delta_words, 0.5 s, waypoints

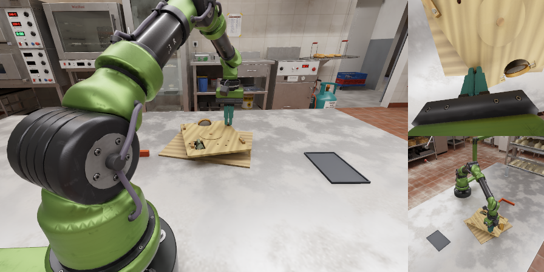R 90 257 679, 0 100 0, -99 0 13, 5. Camera 314, -1 43 90, 100 1 0

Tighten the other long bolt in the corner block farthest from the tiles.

R left 4 up 1 away 2 cw 45 open 1
